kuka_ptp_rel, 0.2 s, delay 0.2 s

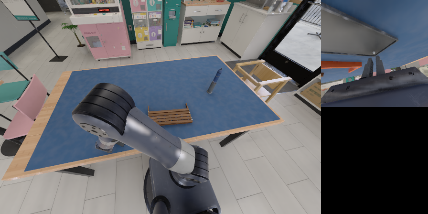R joints -65 47 103 -92 35 -45, 384 387 34, 70 15 -70, -22 98 -1, 11. Torso joints 430. Base. Camera 13 140 687, 59 -12 -80, -20 -98 0

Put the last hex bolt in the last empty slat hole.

PTP_REL {A1 0.02, A2 0.15, A3 -0.18, A4 0.03, A5 -0.01, A6 -0.06}
